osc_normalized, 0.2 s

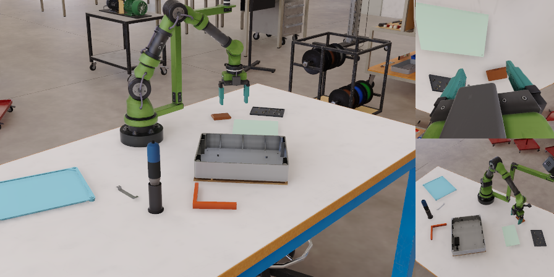R 147 373 107, 0 0 -100, -55 -83 0, 94. Camera 1523 -1155 803, -65 65 -39, 71 71 0

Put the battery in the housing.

[-0.282, 0.039, -0.013, 0.006, -0.010, 0.056, -1.00]
